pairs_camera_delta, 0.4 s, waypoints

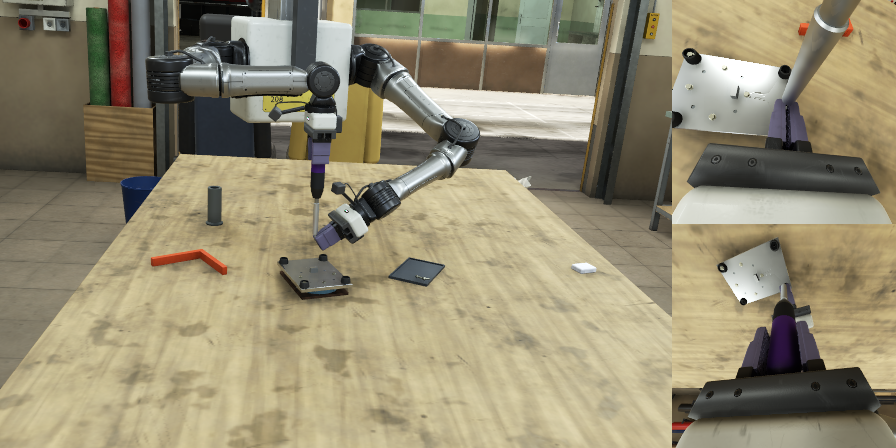R -40 -152 1612, -5 95 31, -25 -31 92, 32. L -34 39 1682, -82 56 -13, -35 -31 88, 2. Base. Camera 633, 6 -95 -31

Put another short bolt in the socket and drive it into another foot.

R: position x=+0 y=+2 z=+0 rotation rx=-0.4 ry=-0.1 rz=-0.3 grip=-32 | L: position x=+0 y=+0 z=+0 rotation rx=+0.0 ry=+0.1 rz=+0.1 grip=+14 | base forward=+0 left=+0 turn_left=+0.0
